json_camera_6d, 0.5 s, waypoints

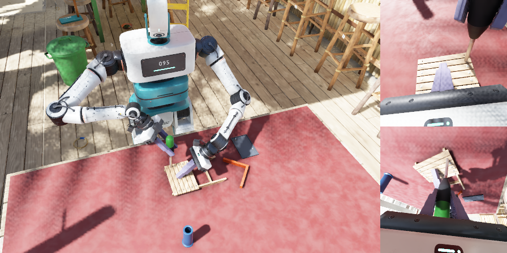R -79 106 1317, 61 66 43, 28 -69 67, 35. L -50 233 1369, -69 64 33, -32 -68 66, 0. Base. Camera 1186, 1 -69 -72
{"right": {"position": [-0.079, 0.106, 1.317], "rotation": [-0.743, 0.285, 0.606, 0.279, -0.690, 0.667], "gripper": 0.035}, "left": {"position": [-0.050, 0.233, 1.369], "rotation": [-0.649, -0.353, -0.674, -0.319, -0.678, 0.662], "gripper": 0.000}, "base": [0.000, 0.000, 0.000]}

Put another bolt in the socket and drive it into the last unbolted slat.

{"right": {"position": [-0.079, 0.107, 1.316], "rotation": [-0.743, 0.285, 0.605, 0.280, -0.690, 0.668], "gripper": 0.000}, "left": {"position": [-0.049, 0.238, 1.378], "rotation": [-0.659, -0.337, -0.672, -0.318, -0.685, 0.655], "gripper": 0.000}, "base": [0.000, 0.000, 0.000]}
